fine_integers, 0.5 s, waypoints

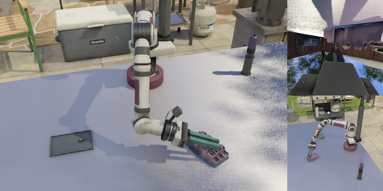R 518 88 66, 39 89 -24, -92 40 0, 10. Camera 1089 -298 744, -78 21 -59, 27 96 -1
51805,8840,6596,-10355,15828,8101,1033

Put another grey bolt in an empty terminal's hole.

51708,8866,6292,-10356,15827,8101,651
